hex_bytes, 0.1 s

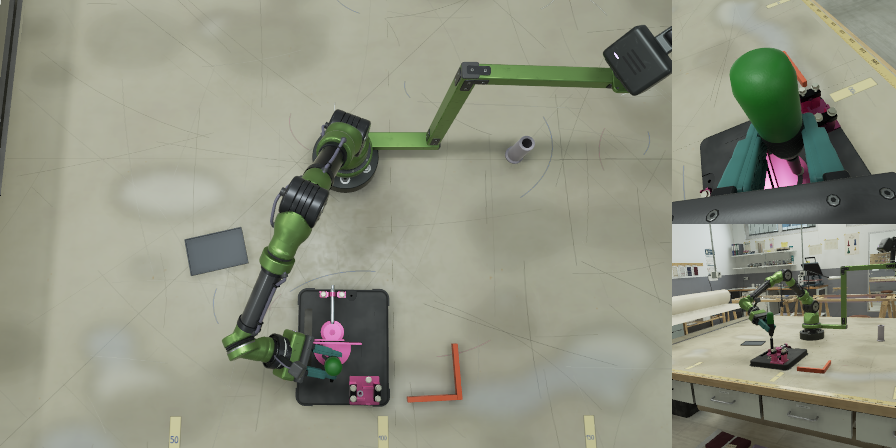R -2 1185 -87, 80 56 -21, -26 0 -97, 36. Camera 1364, 1 98 18, 100 -1 0

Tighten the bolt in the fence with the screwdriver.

819805806800815800C8B
